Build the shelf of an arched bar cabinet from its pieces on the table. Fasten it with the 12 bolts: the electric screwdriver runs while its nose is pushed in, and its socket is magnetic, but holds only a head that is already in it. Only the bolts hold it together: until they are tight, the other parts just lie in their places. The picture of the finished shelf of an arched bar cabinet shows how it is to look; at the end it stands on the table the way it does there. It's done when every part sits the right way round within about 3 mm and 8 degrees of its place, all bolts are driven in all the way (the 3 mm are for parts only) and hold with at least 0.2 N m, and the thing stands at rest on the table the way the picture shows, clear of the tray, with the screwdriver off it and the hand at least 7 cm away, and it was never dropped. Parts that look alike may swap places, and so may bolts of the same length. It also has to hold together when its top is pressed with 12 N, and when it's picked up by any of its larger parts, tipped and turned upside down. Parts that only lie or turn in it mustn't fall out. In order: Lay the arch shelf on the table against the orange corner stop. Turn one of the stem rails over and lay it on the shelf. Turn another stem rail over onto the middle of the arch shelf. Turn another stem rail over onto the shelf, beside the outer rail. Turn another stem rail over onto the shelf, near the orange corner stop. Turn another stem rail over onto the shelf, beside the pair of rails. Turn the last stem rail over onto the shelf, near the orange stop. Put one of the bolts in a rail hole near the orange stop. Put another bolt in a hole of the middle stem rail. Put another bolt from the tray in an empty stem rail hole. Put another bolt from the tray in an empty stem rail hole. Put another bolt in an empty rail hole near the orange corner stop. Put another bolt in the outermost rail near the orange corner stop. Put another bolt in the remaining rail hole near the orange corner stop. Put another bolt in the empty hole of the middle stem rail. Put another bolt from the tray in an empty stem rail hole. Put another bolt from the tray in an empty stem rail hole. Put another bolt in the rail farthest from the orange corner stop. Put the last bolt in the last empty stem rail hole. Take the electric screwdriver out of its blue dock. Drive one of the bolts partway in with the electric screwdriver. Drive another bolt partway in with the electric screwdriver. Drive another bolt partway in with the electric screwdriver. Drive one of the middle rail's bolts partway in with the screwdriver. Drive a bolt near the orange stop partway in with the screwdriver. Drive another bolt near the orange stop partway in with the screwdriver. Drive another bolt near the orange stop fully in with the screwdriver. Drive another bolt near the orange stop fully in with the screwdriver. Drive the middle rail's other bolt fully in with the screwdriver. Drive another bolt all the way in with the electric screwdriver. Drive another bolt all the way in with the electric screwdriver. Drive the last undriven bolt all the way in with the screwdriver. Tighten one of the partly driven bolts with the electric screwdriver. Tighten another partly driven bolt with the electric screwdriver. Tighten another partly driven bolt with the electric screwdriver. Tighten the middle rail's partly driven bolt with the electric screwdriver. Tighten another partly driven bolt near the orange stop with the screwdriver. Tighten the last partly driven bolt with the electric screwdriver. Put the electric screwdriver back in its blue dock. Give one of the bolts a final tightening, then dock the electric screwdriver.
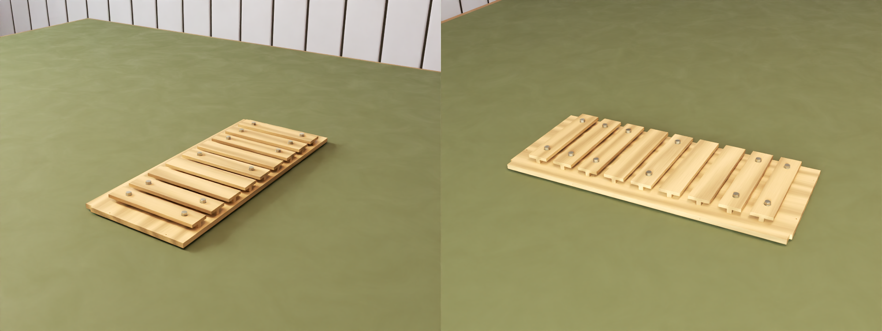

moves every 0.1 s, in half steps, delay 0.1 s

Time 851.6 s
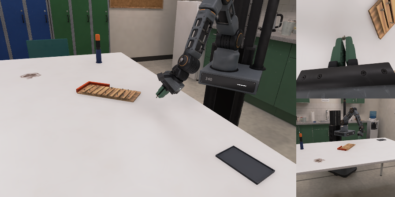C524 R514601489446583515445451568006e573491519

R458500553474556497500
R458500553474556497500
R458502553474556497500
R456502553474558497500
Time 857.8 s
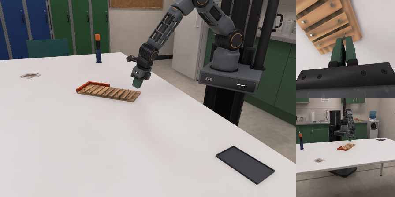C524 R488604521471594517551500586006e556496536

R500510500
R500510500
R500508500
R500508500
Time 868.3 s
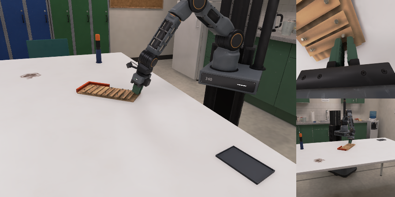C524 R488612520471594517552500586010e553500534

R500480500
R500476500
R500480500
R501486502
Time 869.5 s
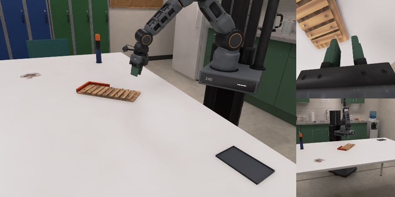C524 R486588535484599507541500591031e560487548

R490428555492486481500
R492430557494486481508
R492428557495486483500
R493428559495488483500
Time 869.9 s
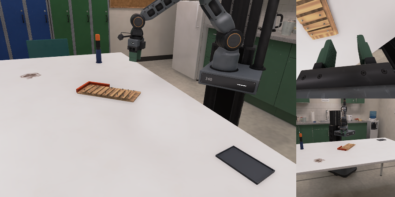C524 R484572547497600500531501595046e561485555

R491428559496488480500
R492432557496488480500
R492440550497488484500
R493450540498490488505
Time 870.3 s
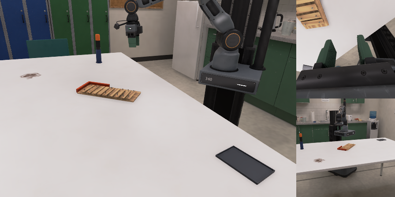C524 R483556559511599497522501597046e559486560

R496466526499494490500
R498482515
R499492509
R501496502500500500497
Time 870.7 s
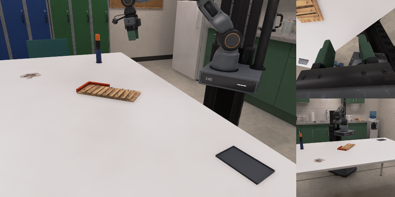C524 R482551564515599497520500598051e558488562

hold
hold
hold
hold
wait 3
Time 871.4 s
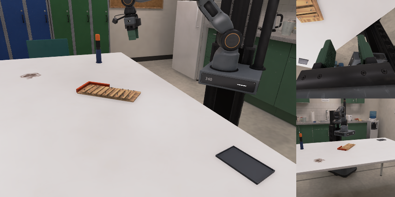C524 R482551563515599497520500598048e558488562

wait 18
B500500498
R499500504 B500500494
R500500513500502500500 B500500489
R498500520500504500500 B500500483
R499500523500504500500 B500500477
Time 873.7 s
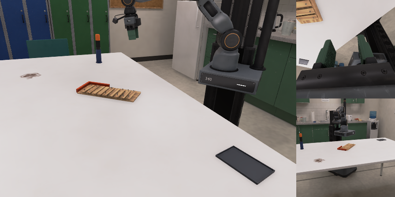C524 R482551568515599496523500597048e557488565

R501502523500506500500 B500500472
R501502523 B500500468
R500500521500504500500 B500500463
R502500520500504500500 B500500458
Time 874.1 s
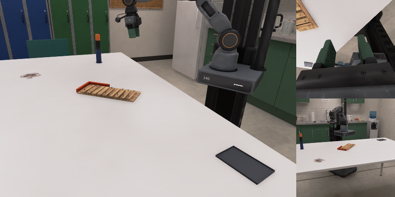C524 R482551585514599494534500594048e557488573

R503500522500504500500 B500500454
R504500520500504500500 B500500450
R503500518500504500500 B500500445
R505498517500504500500 B500500441
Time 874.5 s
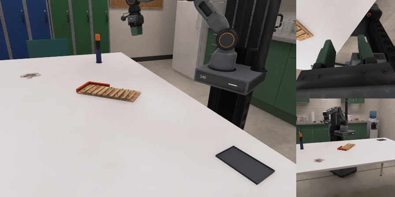C524 R486551609513599492550500586048e558489584

R506498519500504500500 B500500437
R505500517500504500500 B500500434
R507500515500504500500 B500500430
R508500512500504500500 B500500427
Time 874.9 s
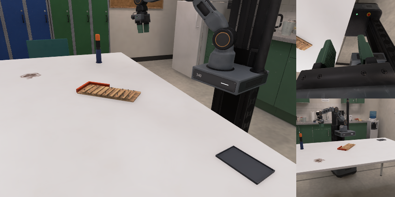C524 R497551637511599489568500573048e562489597

R508500512 B500500425
R507500510500502500500 B500500422
R507500508500502500500 B500500420
R507500508500504500500 B500500418
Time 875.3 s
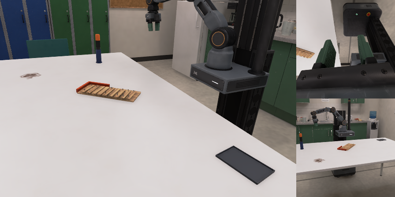C524 R517551666508599487584500554048e570489611

R506500506 B500500416
R508500506 B500500414
R507500504 B500500413
R505500503500502500500 B500500413
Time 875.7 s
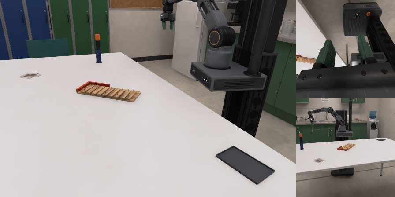C524 R546551689504599485596500529048e581490623

B500500413
B500500413
R500498500 B500500413
B500500414
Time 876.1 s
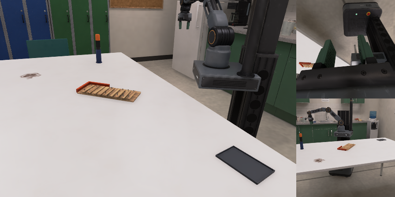C524 R579551704500599484600500502048e596490631

B500500415
R498500499 B500500416
R494500500500498500500 B500500418
R491500499 B500500420
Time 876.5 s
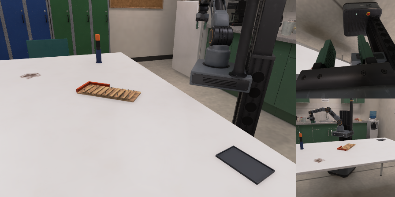C524 R613551710496599485597501477048e611490634

R491500499500498500500 B500500423
R492500500 B500500425
R490500501500498500500 B500500428
R488500502 B500500432
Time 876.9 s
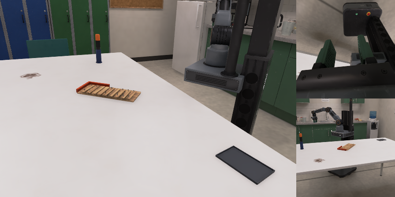C524 R643551708493599486590501457048e624489635

R486500502500496500500 B500500435
R484500503 B500500439
R485500505500496500500 B500500442
R485500505 B500500447
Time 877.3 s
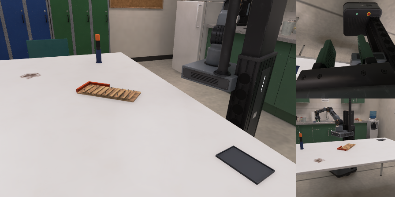C524 R665551702490599487582501442048e634489633

R485500507500496500500 B500500451
R483498507500496500500 B500500456
R481500508500496500500 B500500461
R480500508500496500500 B500501466
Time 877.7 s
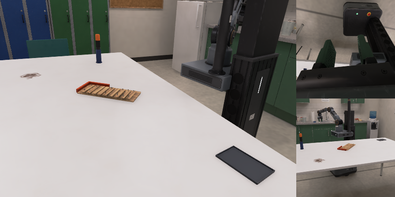C524 R680551695489599488574500433048e640489631

R482500510500496500500 B500501470
R482500510500496500500 B500501475
R482500510500496500500 B500501480
R480500510500496500500 B500501486
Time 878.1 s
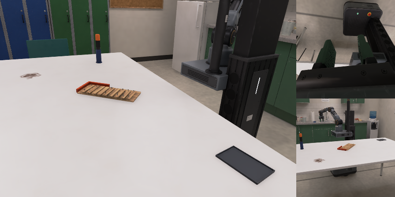C524 R687551692488599489571500429048e643488630

R481500512500494500500 B500501491
R479500513500494500500
R478500511500496500500 B502501502
R478500511500496500500 B505501509
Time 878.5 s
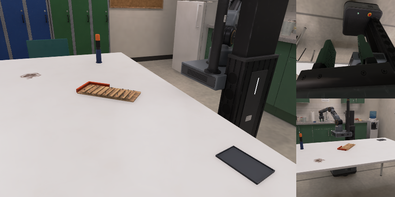C524 R685551693489599489572500430048e642488631

R475500514500494500500 B508501517
R472500517500492500500 B511501524
R473498515500494500500 B514501529
R474500512500494500500 B518501534
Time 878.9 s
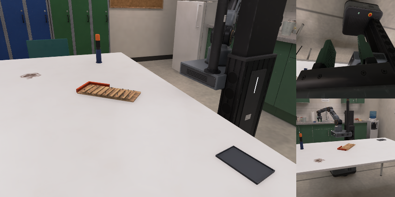C524 R670551703490599488579500438048e633488637

R478500509500494500500 B521501540
R478500509 B523501546
R477500507500496500500 B526502551
R476500505500494500500 B529502557
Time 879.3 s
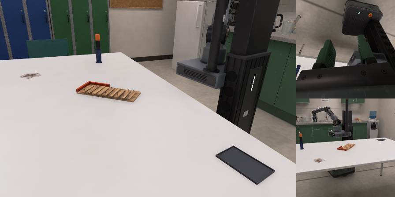C524 R642551718492599486588500452048e616487647

R475500506500494500500 B531502561
R478500505500496500500 B533502565
R482498501500496500500 B535503570
R480500502500496500500 B536503574
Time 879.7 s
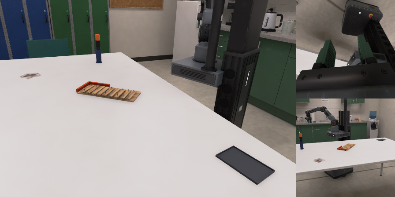C524 R600551731495599485597500474048e591487657

R481500500500496500500 B537503577
R487500498 B539503578
R489500497500498500500 B540503581
R489500497502498499500 B540504582
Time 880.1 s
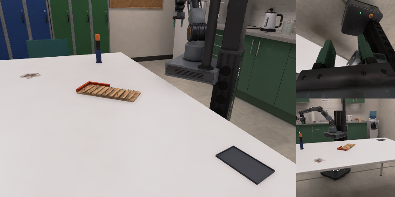C524 R550551735500599484600500501048e560487661

R493500496502498499500 B540504583
R497498497500498500500 B540504581
R501500502 B540504579
R503500503 B540503578
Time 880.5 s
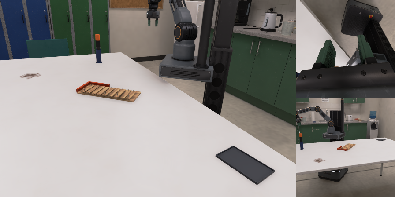C524 R498551726504599485596500528048e528487658

R505500503500502500500 B538503576
R507500502 B537503575
R507498502500502500500 B536503573
R508498506500502500500 B534503567
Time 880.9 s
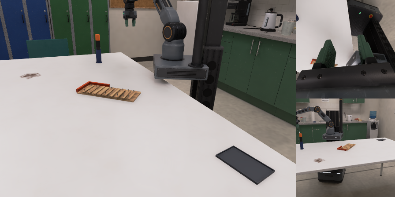C524 R456551707508599486587500550048e502487648

R511500509500504500500 B532503563
R512500513500504500500 B530502558
R510500514500504500500 B528502553
R514500517500504500500 B526502548
